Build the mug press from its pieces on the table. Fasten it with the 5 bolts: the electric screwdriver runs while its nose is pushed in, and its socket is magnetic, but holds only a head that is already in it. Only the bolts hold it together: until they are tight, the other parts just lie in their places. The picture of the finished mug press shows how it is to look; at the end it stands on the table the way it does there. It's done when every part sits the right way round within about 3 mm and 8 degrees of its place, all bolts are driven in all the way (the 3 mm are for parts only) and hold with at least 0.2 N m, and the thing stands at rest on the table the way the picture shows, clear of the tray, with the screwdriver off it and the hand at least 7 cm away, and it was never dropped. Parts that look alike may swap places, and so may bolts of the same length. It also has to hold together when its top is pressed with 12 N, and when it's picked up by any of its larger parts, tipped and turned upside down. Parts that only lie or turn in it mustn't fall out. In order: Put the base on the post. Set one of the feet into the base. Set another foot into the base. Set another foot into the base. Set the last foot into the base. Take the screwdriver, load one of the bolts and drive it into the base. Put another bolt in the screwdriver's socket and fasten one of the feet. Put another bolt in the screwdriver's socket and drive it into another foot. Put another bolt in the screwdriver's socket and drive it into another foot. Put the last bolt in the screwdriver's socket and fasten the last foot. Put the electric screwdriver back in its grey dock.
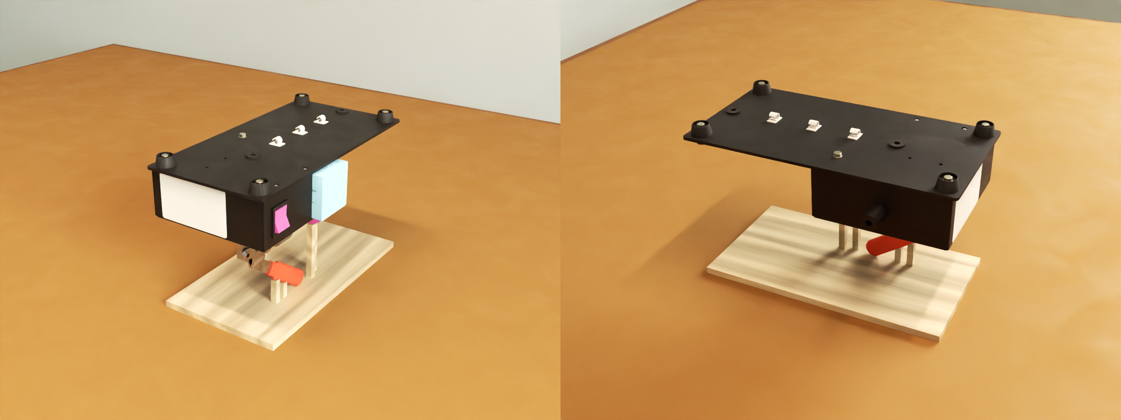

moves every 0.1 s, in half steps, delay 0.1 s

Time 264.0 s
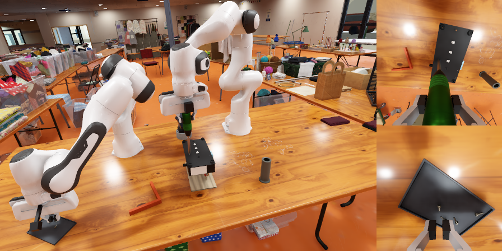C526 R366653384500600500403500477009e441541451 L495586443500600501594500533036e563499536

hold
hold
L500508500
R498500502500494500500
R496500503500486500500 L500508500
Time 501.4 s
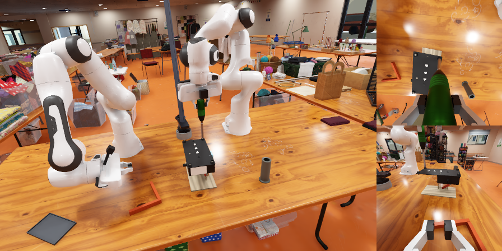C526 R435626424594514532533500406014e377514465 L511584474501600500594500533036e568498575

L500508500
hold
hold
L500508502
hold
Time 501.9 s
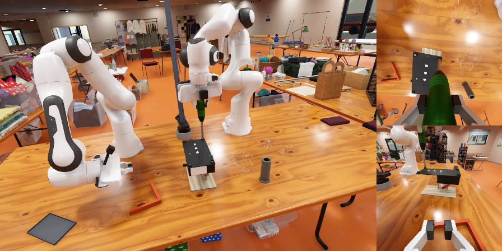C526 R435626424594514532533500406014e377514465 L511585474501600500594499533036e567498574

L500508500
hold
hold
hold
hold
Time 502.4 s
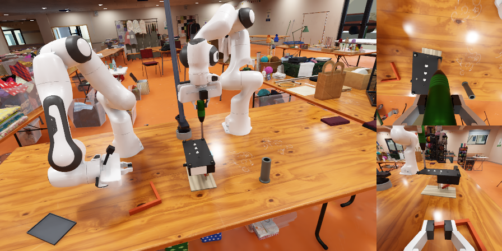C526 R435626424594514532533500406014e377514465 L511585474501600500594499533036e567498574

hold
L502508502
L502510502
hold
L500508500
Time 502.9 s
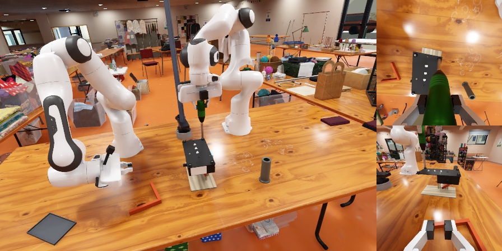C526 R435626424594514532533500406014e377514465 L512585474500600500594500533036e567498574

hold
L500508500
hold
hold
hold
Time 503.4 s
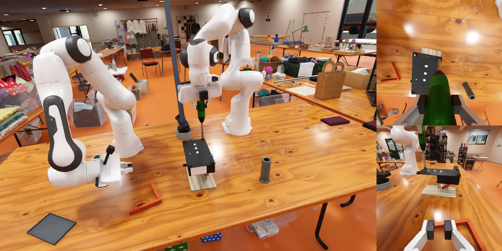C526 R435626424594514532533500406014e377514465 L511585474501600500594499533036e567498574

L500508500
hold
hold
hold
hold
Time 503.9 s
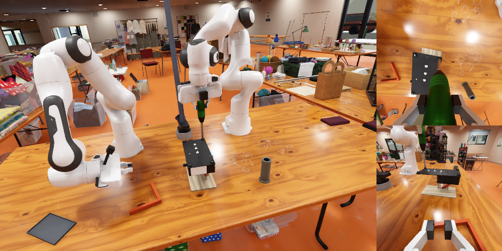C526 R435626424594514532533500406014e377514465 L511586474501600500594499533036e567498574

L500508500
hold
L502508500
hold
L500508502
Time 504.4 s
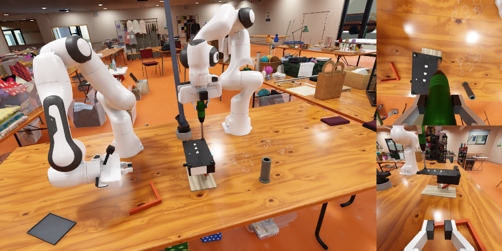C526 R435626424594514532533500406014e377514465 L511586474501600500594499533036e567498574

L500508502
L500510500
hold
hold
hold
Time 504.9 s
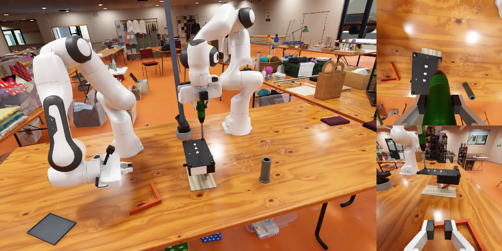C526 R435626424594514532533500406014e377514465 L511586474501600500594499533036e567498574

L500508500
hold
hold
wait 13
L500506502
L500504502
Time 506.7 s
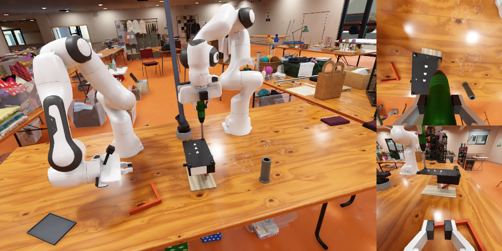C526 R435626424594514532533500406014e377514465 L511586474501600500594499533036e567498574

L500498500
L502490500
L502480500
L500466500
L498456498
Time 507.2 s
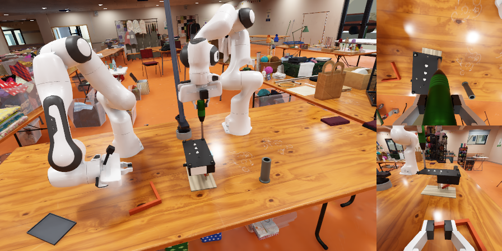C526 R435626424594514532533500406014e377514465 L512584474500600500594500533036e568498575

L500462498
L500472498
L500484500
hold
hold
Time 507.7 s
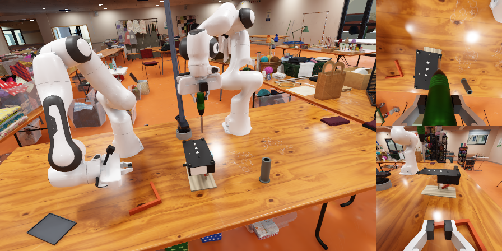C526 R435626424594514532533500406014e377514465 L511576474500600500594500533036e568498577

hold
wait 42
L504498497
L513496492500502500500
L526494484
L544494471500502500500
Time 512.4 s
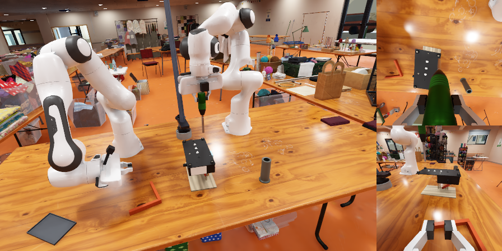C526 R435626424594514532533500406014e377514465 L513576473500600500595500532036e568498577

L563494460500502500500
L578496452500502500500
L583500447500502500500
L587504445500502500500
L587506445
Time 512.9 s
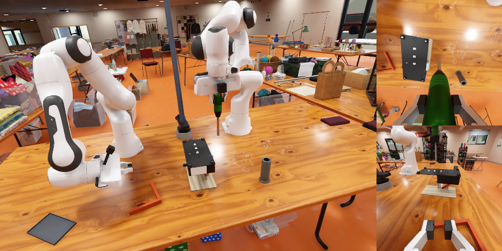C526 R435626424594514532533500406014e377514465 L532575461500600500595500530036e569498574

L587506445498502500500
L585506445
L585508445500502498500
L587512445500502498500
L587514445
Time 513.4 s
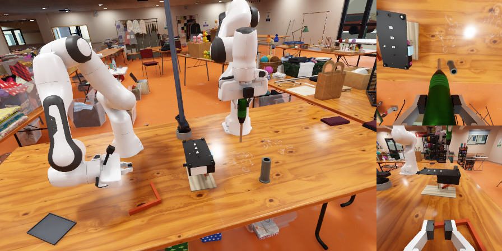C526 R435626424594514532533500406014e377514465 L555578447500600500596500528036e570496563

L581518447498502500500
L574528453
L563536460500502500500
L545546473500502500500
L526552482
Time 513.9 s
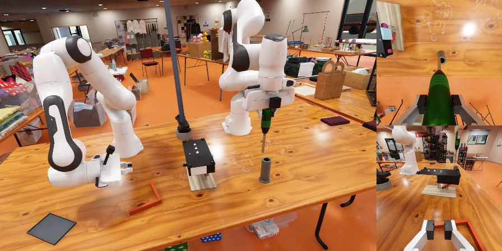C526 R435626424594514532533500406014e377514465 L575586434499600501597500526036e573496549

L511558492
L502560498
L498562500
L498560502
L500554502
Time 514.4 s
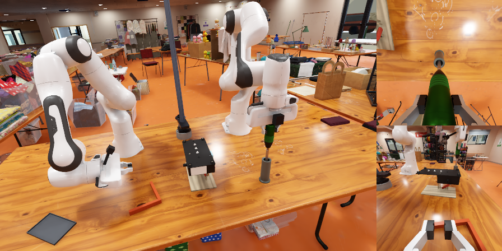C526 R435626424594514532533500406014e377514465 L578602433500600500597500526036e574497540

L498544500
L498532500
L498518500
hold
hold
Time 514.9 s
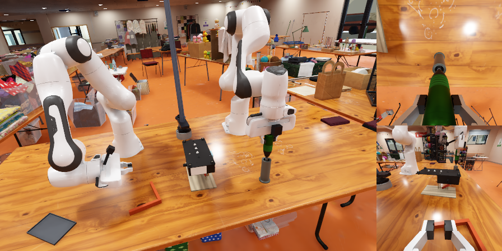C526 R435626424594514532533500406014e377514465 L577611433500600500597500525036e575498534

hold
L500498500500502500500
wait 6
L500502500
L500504500
L500508500
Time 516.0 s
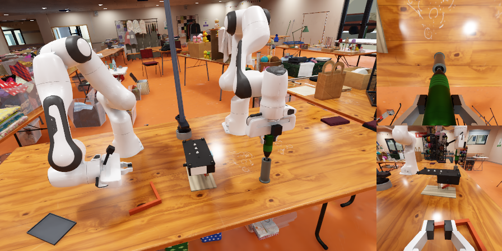C526 R435626424594514532533500406014e377514465 L577611433500600500597500525036e575498534

L500508500
L500510500
L500510498
L500510500
L500508500
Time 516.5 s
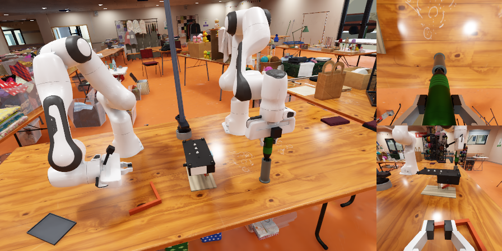C526 R435626424594514532533500406014e377514465 L577614433500600500597500525036e575499532

L500508500
L500508500
L500506500
L500504500
L500504500
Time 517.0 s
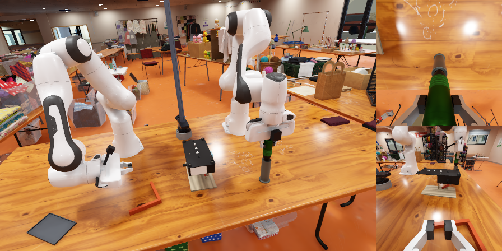C526 R435626424594514532533500406014e377514465 L577617433500600500597500525036e576499530

L500504500
hold
L500502500
L500504500
L500504500
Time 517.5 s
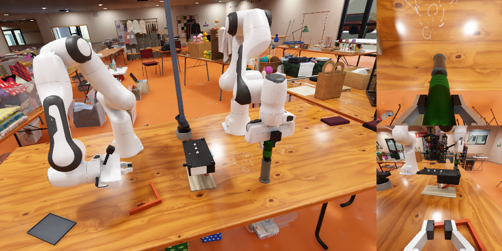C526 R435626424594514532533500406014e377514465 L577618433500600500597500525036e576500530

L500506500
hold
L500498500
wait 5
L500500500500500500525
hold
hold
hold
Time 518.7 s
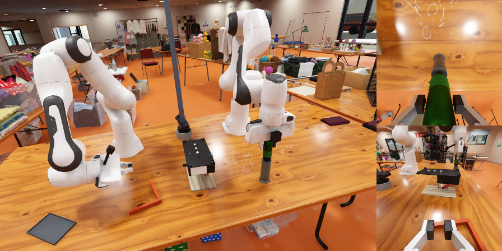C526 R435626424594514532533500406014e377514465 L577618433500600500597500525048e576500529

hold
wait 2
L500496500
L500488500
L500474500
L500462500
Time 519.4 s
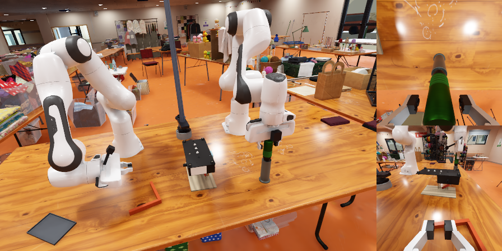C526 R435626424594514532533500406014e377514465 L577616433500600500597500525061e576499530

L500448498
L500438498
L500432498
L502434500
L502446500
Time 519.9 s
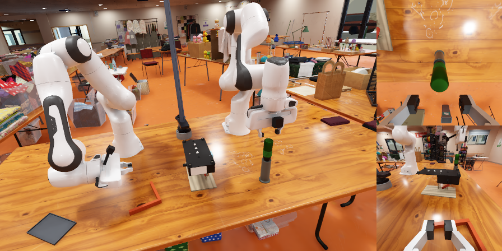C526 R435626424594514532533500406014e377514465 L577601432500600500597500525061e575497539

L500464500
L500482500
hold
hold
hold
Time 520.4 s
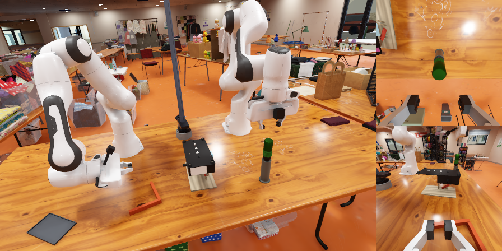C526 R435626424594514532533500406014e377514465 L578594432500600500597500525061e574496543

hold
hold
hold
hold
hold
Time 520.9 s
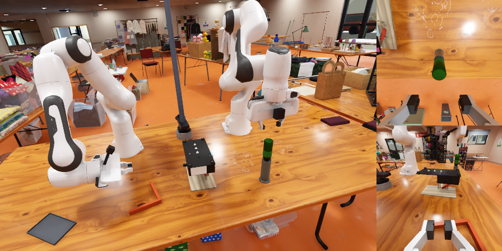C526 R435626424594514532533500406014e377514465 L578594432500600500597500525061e574496543

hold
hold
hold
hold
hold
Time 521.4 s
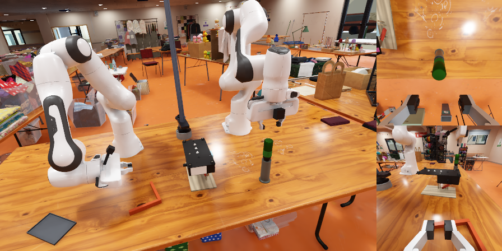C526 R435626424594514532533500406014e377514465 L578594432500600500597500525061e574496543

done
